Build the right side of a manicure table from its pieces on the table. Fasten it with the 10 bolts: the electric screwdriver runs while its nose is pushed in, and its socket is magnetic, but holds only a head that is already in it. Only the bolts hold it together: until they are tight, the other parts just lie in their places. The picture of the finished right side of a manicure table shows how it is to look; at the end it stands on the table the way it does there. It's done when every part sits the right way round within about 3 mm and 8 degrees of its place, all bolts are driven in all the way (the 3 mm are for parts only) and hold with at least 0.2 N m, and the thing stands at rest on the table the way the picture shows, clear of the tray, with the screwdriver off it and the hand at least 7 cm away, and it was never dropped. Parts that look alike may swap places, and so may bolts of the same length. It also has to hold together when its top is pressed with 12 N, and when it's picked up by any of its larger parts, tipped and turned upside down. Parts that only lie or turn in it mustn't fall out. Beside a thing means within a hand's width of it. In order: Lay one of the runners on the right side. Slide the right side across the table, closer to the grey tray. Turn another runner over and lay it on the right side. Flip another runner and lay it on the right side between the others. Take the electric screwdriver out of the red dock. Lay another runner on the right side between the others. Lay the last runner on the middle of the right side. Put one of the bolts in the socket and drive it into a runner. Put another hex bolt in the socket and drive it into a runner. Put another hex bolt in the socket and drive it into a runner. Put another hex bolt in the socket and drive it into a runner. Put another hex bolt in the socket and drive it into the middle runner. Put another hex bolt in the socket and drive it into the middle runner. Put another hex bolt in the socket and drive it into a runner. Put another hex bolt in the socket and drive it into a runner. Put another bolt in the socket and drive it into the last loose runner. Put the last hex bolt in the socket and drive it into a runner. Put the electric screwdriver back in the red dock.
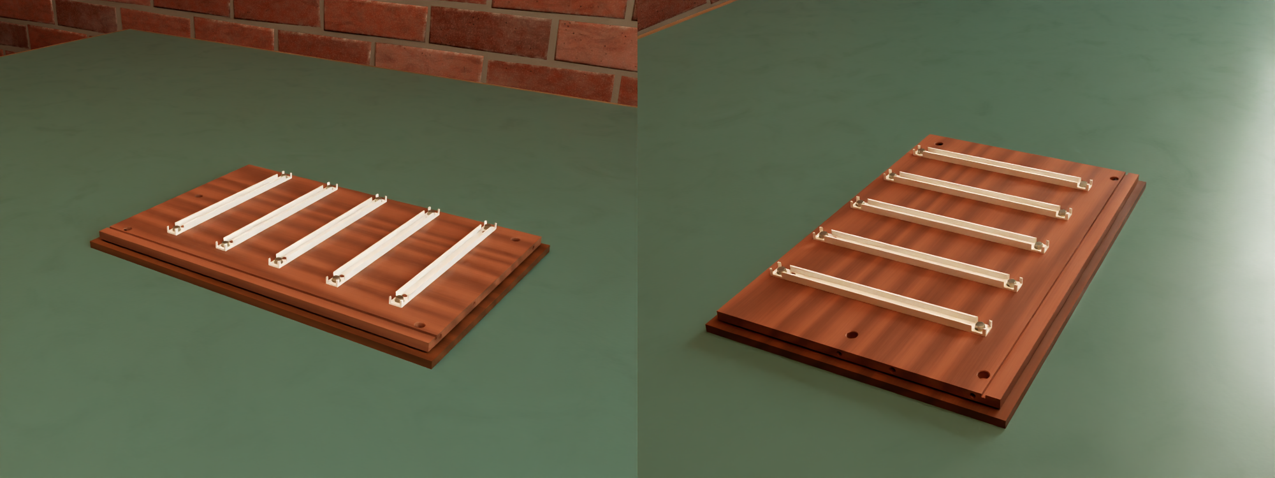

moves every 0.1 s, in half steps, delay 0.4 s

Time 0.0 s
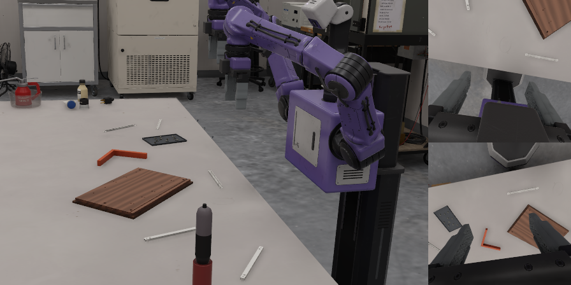C517 R503575721500600500525500403094e549556781 L515592641500600500475500597094e580562593

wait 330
R500502500e496494508 L500502500e498492494
hold
Re491484518 Le496482487
Re490480520 Le495480485
Re488476523 Le494474481
Re488476523 Le494474481
Re486474523 Le494472481
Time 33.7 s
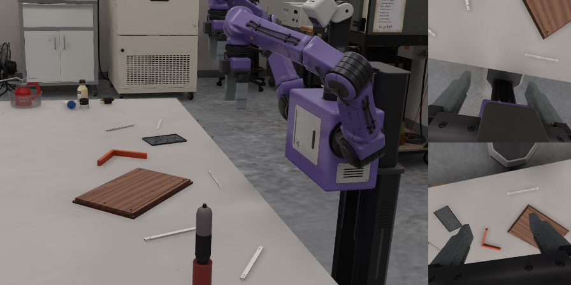C517 R503576721500600500525500403094e549555782 L515593641500600500475500597094e579560592

Re486472523 Le494470481
Re486468523 Le494466481
Re486468523 Le492466482
Re484466522 Le492464482
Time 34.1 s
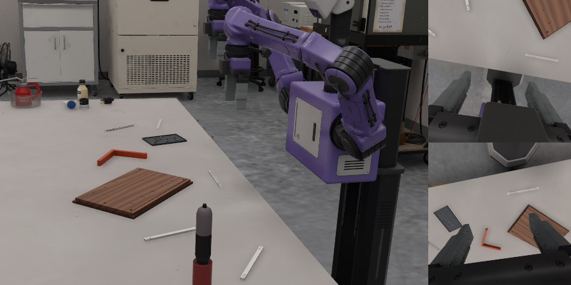C517 R503576721500600500525500403094e547550786 L515593641500600500475500597094e578556589

Re484466522 Le493464483
Re486466521 Le493462483
Re487466519 Le491464484
Re486466517 Le491464486
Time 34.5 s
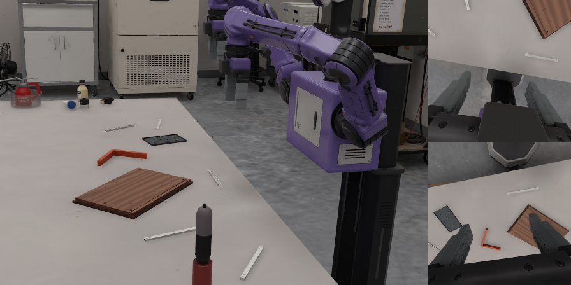C517 R503576721500600500525500403094e544545789 L515593641500600500475500597094e577550586

Re488468514 Le492466488
Re488470514 Le492468488
Re489472512 Le493470490
R500498500e491474511 Le493472492
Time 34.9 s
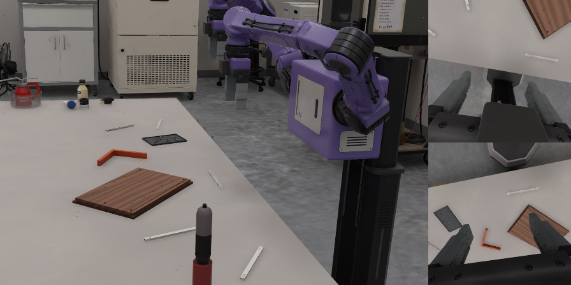C517 R503576721500600500525500403094e542539793 L515593641500600500475500597094e576544583

L500498500
Re494480506 Le494480494
hold
R500496500
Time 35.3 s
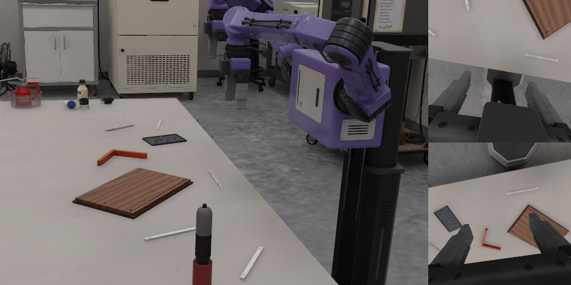C517 R503576721500600500525500403094e540534795 L515593641500600500475500597094e574539582

Re495490504 Le497490497
hold
hold
hold
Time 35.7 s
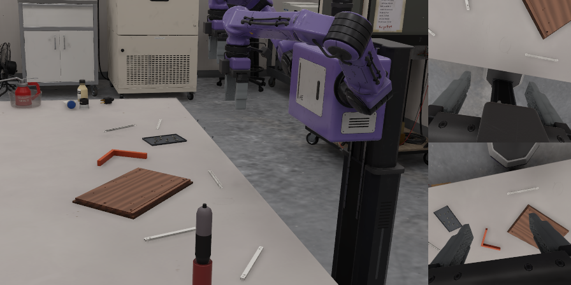C517 R503576721500600500525500403094e539532796 L515593641500600500475500597094e574536581

L500498500
hold
hold
hold
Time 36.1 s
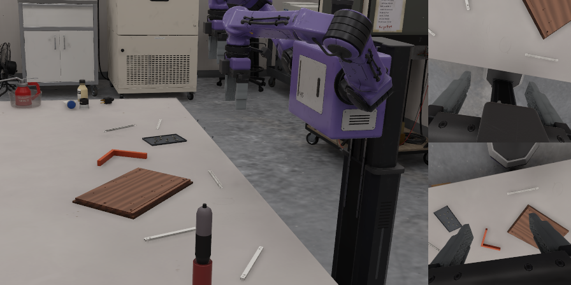C517 R503575721500600500525500403094e538531796 L515593641500600500475500597094e573535581

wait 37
R502506499500498500500
R501516497500492500500
R501536491500480500492
R501562483500466500500
R500588473500452500487
R496610466500440500500e445544490
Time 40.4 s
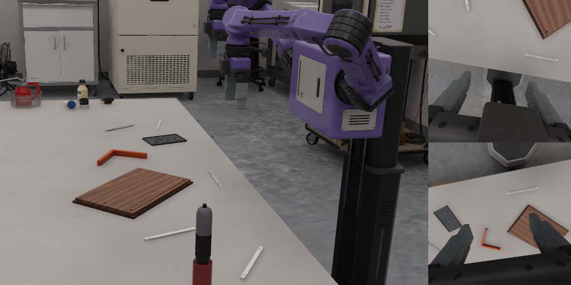C517 R503576721500600500526500404094e538531796 L515592641500600500475500597094e573535581

R496622461500432500492
R498628459500428500500
R500628458498428501492e438556475
R500628458498428501500
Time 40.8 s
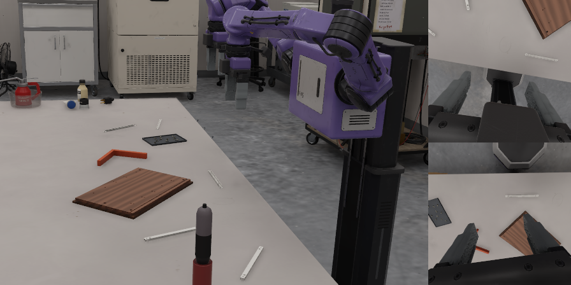C517 R503589717500600500549500413077e532535795 L515592641500600500475500597094e573535581

R502628460498428501491
R502628460498426501500e442564463
R505628461498426501492
R503628463498426501500
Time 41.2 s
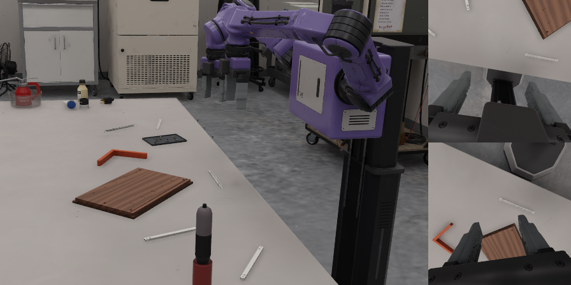C517 R502611710500600501580500440061e521544790 L515593641500600500475500597094e573535581

R503626463498428501492e455574457
R504624465498430501500
R504612467498438501497
R502590474498450501500e475560466
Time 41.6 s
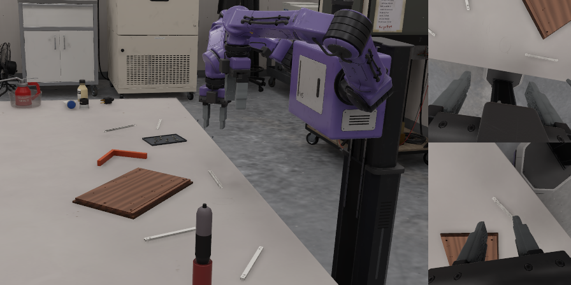C517 R503632703500600501598500479044e512555783 L515592641500600500475500597094e573535581

R500564481499464503500
R499538490
hold
R500506500500498500500
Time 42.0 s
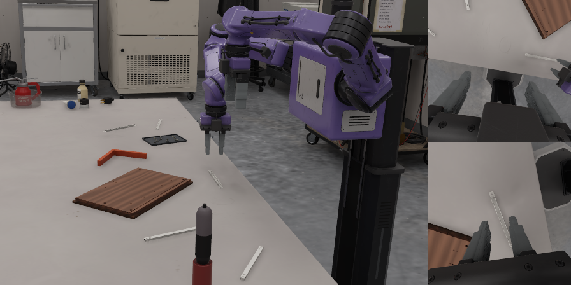C517 R503651698501600500599499516033e506566776 L515592641500600500475500597094e573535581

hold
R500500500
hold
hold
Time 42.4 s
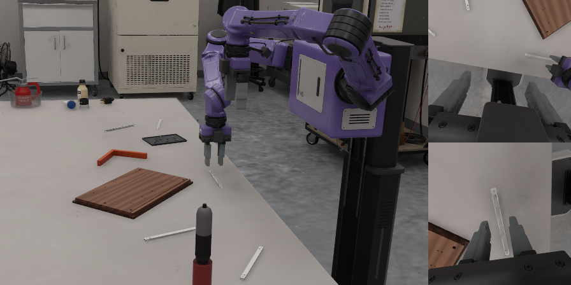C517 R503656697500600500597500524033e505569774 L515593641500600500475500597094e573535581

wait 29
R500500500500500500503
R500506500
R500512500500500500490
R500526500
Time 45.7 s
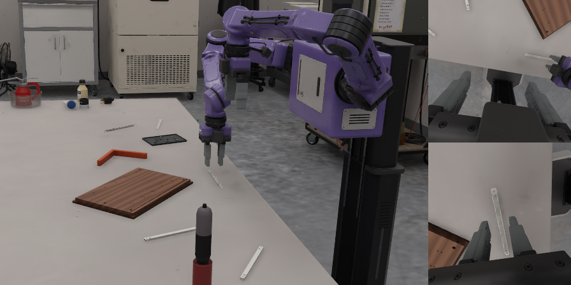C517 R503656697500600500597500524033e505569774 L515592641500600500475500597094e573535581

R500538500500500500493
R500544500
R500542500e496528495
R500532500 Le503504501
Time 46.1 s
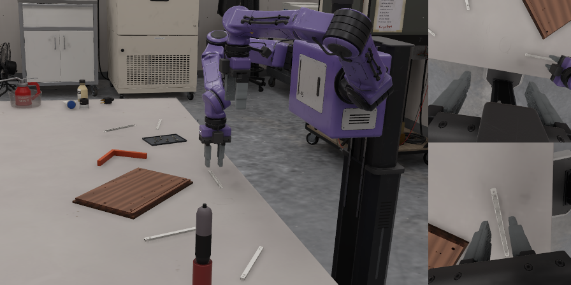C517 R503658697500600500597500525026e504570774 L515592641500600500475500597094e573535581

R500522500
hold
R498504501498500501476
hold
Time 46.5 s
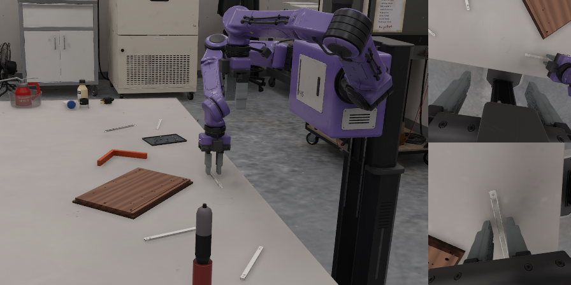C517 R503665697500600501597500525024e504574772 L515592641500600500475500597094e573534581

hold
hold
hold
hold
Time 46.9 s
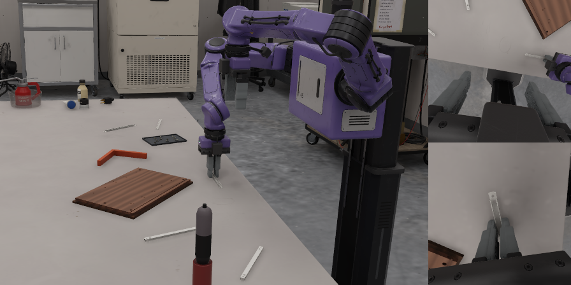C517 R503666697500600500597500524009e504576773 L515592641500600500475500597094e573535581

hold
R500494500
R500484500
R496464499500498500500
R489448497500494500500
R469446493502484499500
R445458490502474499500
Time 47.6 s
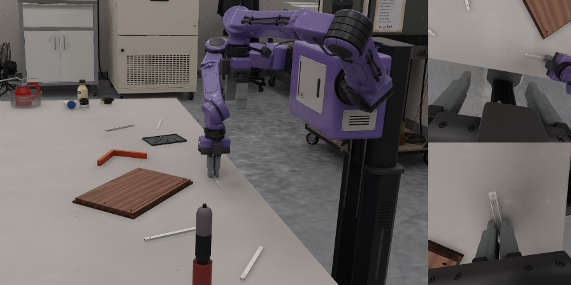C517 R503666697500600500597500524009e504576773 L515593641500600500475500597094e573535581

R415474483500462500500
R390486478500450500500e491516471
R377494474500442500500
R372496471501440502500
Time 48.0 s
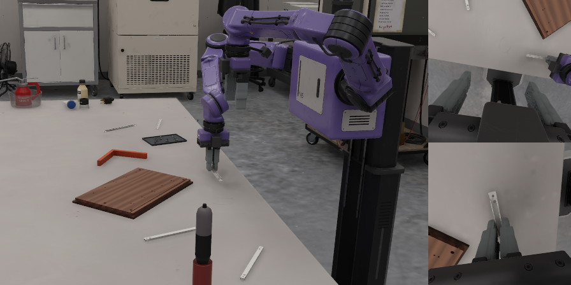C517 R500658696500600500596500530009e504571773 L515592641500600500475500597094e573535581

R370494472499438503500e487532445
R370494472499438503500 Le497492499
R380498477499444503500e492536435
R395504480499452503500 Le497490497
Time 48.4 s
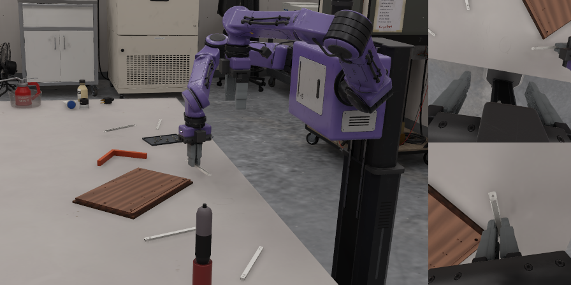C517 R482656692501600501583499556009e503574767 L515593641500600500475500597094e574536581

R424518486499464503500
R451524490499476503500
R473520494
R487518498501494502500
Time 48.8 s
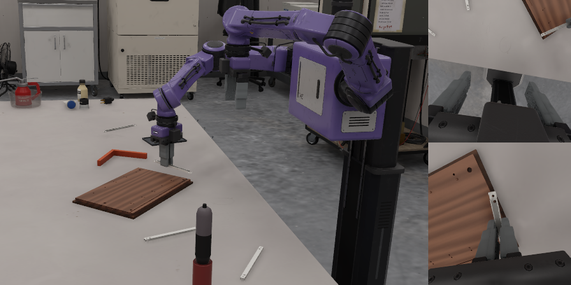C517 R460654687501600500559499581009e501579756 L515592641500600500475500597094e573534581

R496512499
R500508500
R500504500
hold
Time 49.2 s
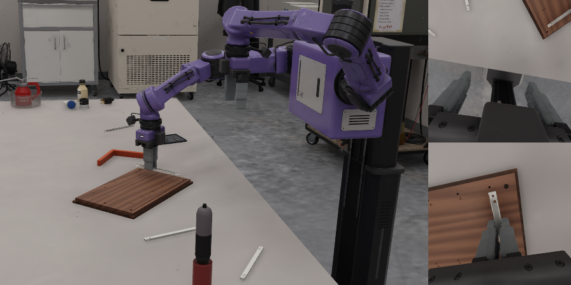C517 R452658686500600500548500588009e501584751 L515593641500600500475500597094e573535581

hold
hold
hold
hold
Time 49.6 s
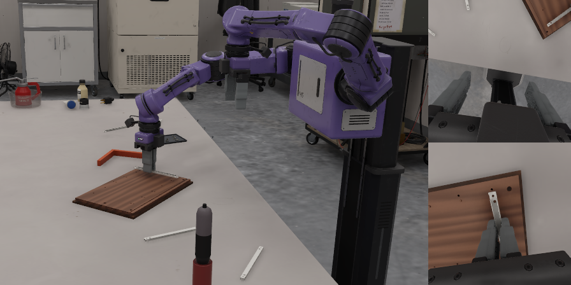C517 R452659686500600500547500588009e501584750 L515593641500600500475500597094e573535581

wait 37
R498502501
R497504503
R495508504
R491510505
R490510503
R492510502
R496510501
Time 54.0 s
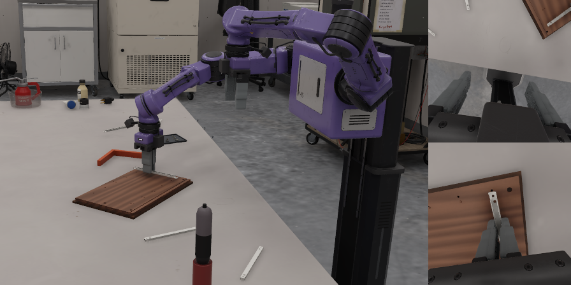C517 R451660686500600500547500588009e501585750 L515593641500600500475500597094e573535581

R498510501
R500508500
R500506500
hold
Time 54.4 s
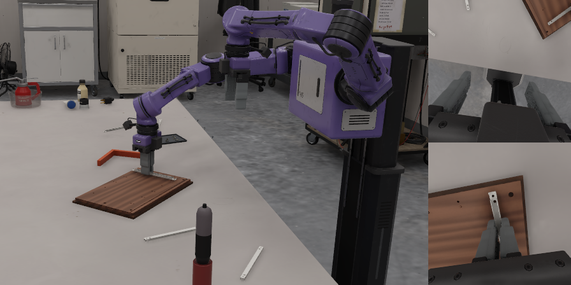C517 R450662686500600500547500588009e501586749 L515593641500600500475500597094e573535581

hold
hold
hold
hold
hold
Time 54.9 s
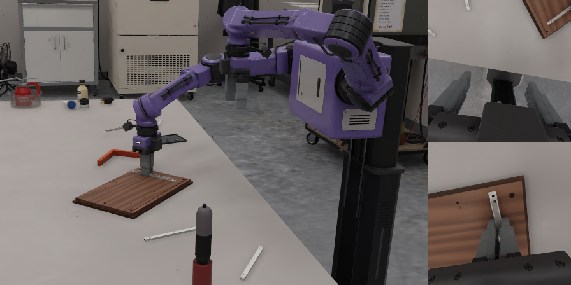C517 R450663686500600500547500588009e502586748 L515592641500600500475500597094e573535581

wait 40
R500504500500500500514 L496502499500498500500
R500502500500500500513 L489508497501490502500
R500500500500500500507 L472520492504478505490
L452534486507462510500
R500494500 L428548478510444513481
R500480500 L408560472516430516500
R504464501 L394568468520420517490
R516452503500500500503 L389574466524416518500
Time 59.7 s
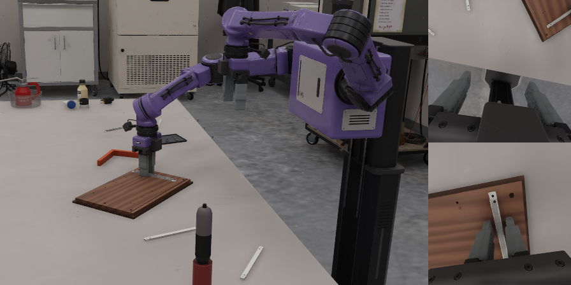C517 R450663686500600500547500588024e502586749 L512594640498600501468498595084e572537580

R534454508500500500489 L388576464526414517490
R560468519 L390574463530414516500
R584484528500500500491 L390574463532414515490
R601498534e510482579 L391576465536414514500
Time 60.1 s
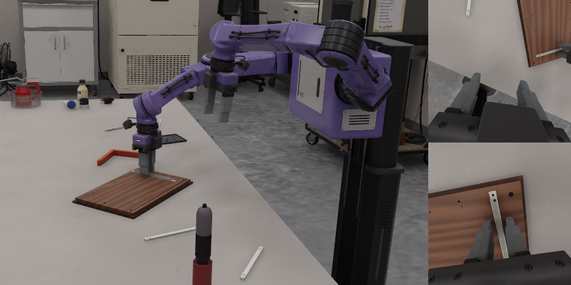C517 R450659686500600500547500588027e501583750 L497604636488599507434487574064e567544578

R600510532499500498495 L389578468537416511490e467566502
R582522522e510504547 L389578468541418510500
R557530509 L389576466544420507490e461564510
R532540501e501522502 L389580461548420506500
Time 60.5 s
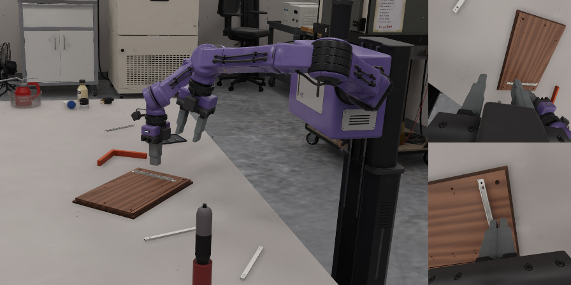C517 R460654689499600500547501588003e502578762 L478617629474596514409471530044e562554577

R511536495 L389576459550422505490e460572521
R501530497e500522492 L389578459552422505500
R497514497 L386570464553426502494
L391574467553430502500
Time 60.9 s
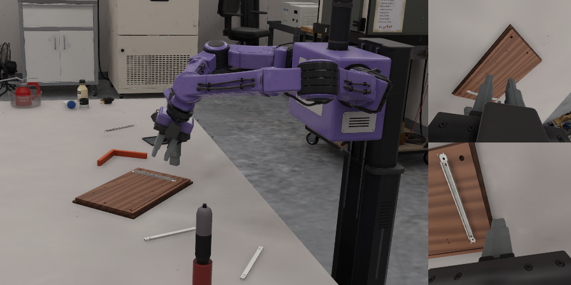C517 R473657693499600500547501588000e503578768 L460630624462590521408466478024e556566579

L403574472551438501495
L424572478542450501500
L450564486532464501500
L475556495519478500500
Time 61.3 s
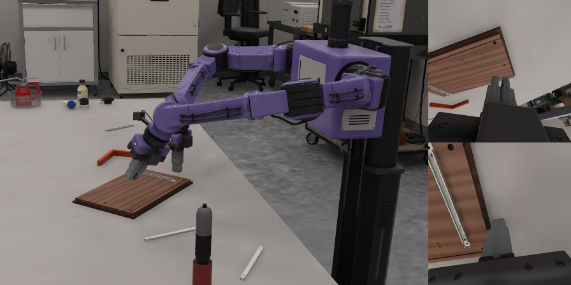C517 R474662692500600500547500588000e503581767 L441643617450582528429479433005e547579586

L492544502509488501500
L499532504
L499518504
hold
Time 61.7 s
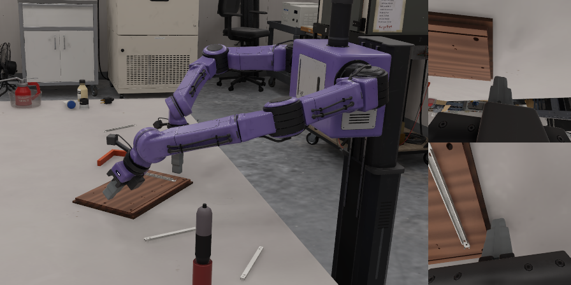C517 R473662692500600500547500588000e503581767 L429654613442575531450498413000e542591597

L501502502
hold
hold
hold
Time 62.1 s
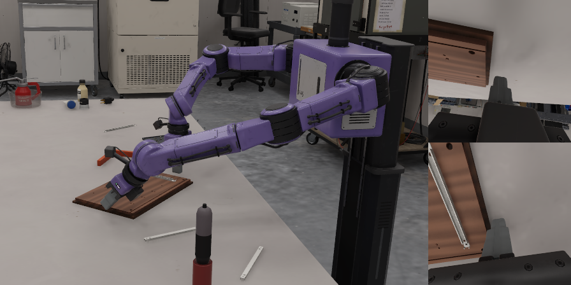C517 R474662692500600500547500588000e503581767 L429660614441574531453500412000e542594599

hold
hold
hold
hold
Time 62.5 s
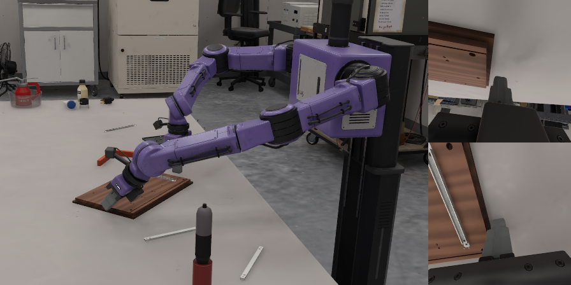C517 R474662692500600500547500588000e503581767 L429660614440574531453500412000e542594599

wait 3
R500502500 L501502502
R499508498 L503508503
R497512497 L507514508
R493514492 L510516512
R492512488 L511514515
R490508482 L512508517
R490504482 L510502518
R491500484 L509500516
L508498512
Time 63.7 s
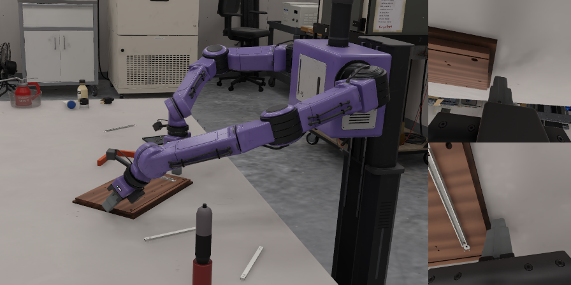C517 R473664691500600500547500588000e502582765 L430662615440574531453499411000e543595598

R499498498 L511498515
R504498505498498501500 L519498521502500499500
R509498514498496501500 L528498529504498499500
R517498526498494501500 L539498538503496497500
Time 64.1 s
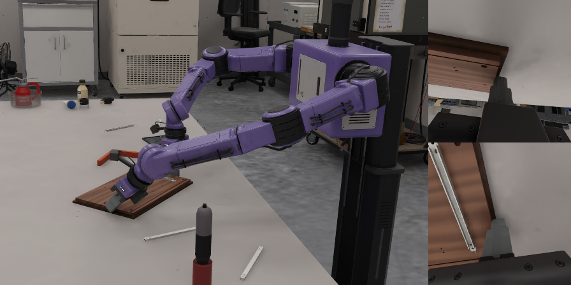C517 R471665689500600500547500588000e502582762 L431663618440574530454499411000e544594596

R524500537498492501500e510502545 L550498547503494497500
R529500545498490501500 L561498554503492497500
R534500550498488501500 L568498558504490499500
R536500554496486501500 L573498561504490499500
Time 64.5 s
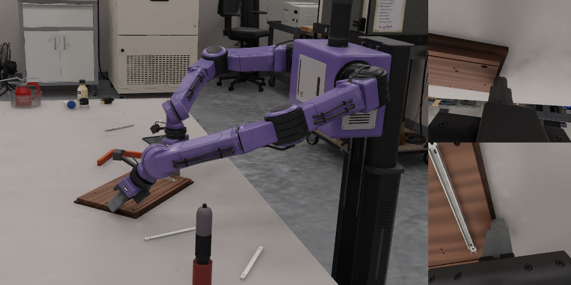C517 R472665691501600501545499589000e502582765 L434663619439574529456498410000e546591592

R536498556496486501500 L577500564503490497500
R536498556498486501500 L577500564505490496500
R536498556498486501500 L577500566505490496500
R536498554497486499500e532502561 L577500564506490498500
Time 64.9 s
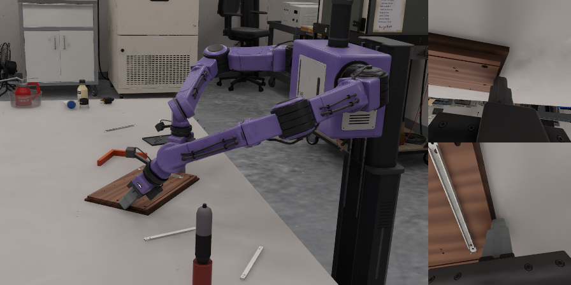C517 R477665699500600501540499592000e505581774 L442663625437574525461498408000e548583586

R535498552496486499500 L577502566504490499500
R535500552496486499500 L577502566504490499500
R536500554498486501500 L580502567504490499500
R536500554498486501500 L580502567506490498500
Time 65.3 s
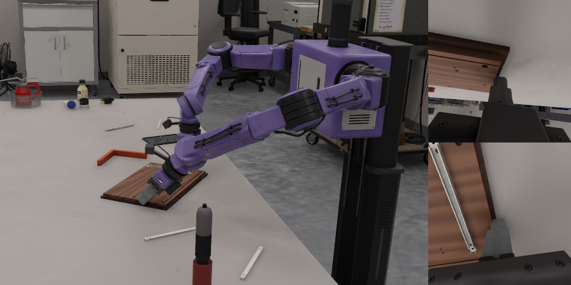C517 R483665710500600502533499594000e509580785 L454663633436574520468498405000e552581582

R537500551498486501500 L582502567505490496500
R536498549496486499500 L580502569505490496500
R538498549496486499500e550504552 L579502572505492496500
R533498544496488501500 L571500568504492499500
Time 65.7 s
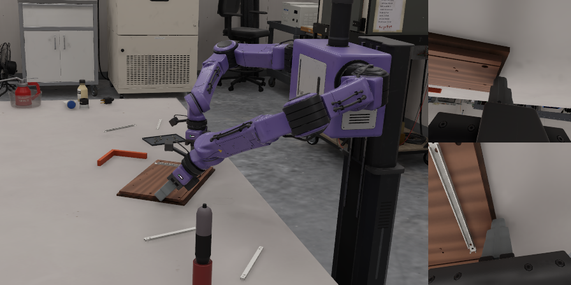C517 R489665720500600502525499597000e515580795 L466663641434574514476498403000e554584579

R530496537496488501500 L565500561506494498500
R525496528496490501500 L556500552506496498500
R518496517496492501500 L543502543506498498500
R511496509 L532502534
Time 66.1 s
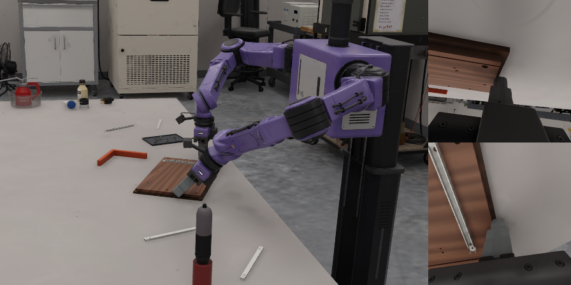C517 R495665730500600501518499598000e523580804 L478663650433574509484498401000e554585580

R507496502 L519502528504500499500
L513502523
hold
hold
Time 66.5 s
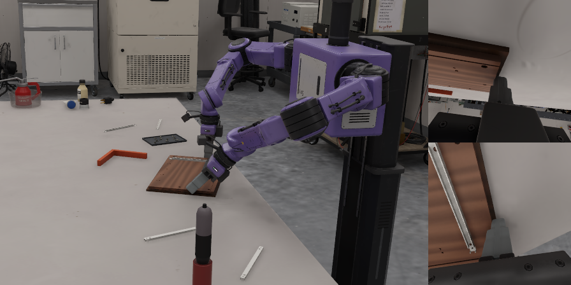C517 R499665737500600502513498599000e529580809 L486663656433574506489498401000e552586582

hold
hold
hold
hold
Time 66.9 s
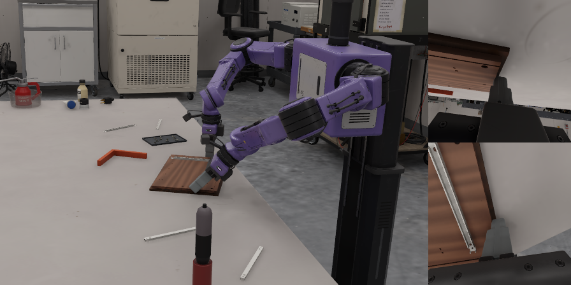C517 R500665738500600502513498599000e529580809 L487663656432573505490498401000e552586583

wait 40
R500496492 L507502517
R499496498 L505502511
R499496504 L504500505
R502490512 L501496496
R503480516 L499488484503502497500
R503464518 L497470478
R503450510496504499500 L500454475499504498500
R500446492491516497500 L506448467492508496500
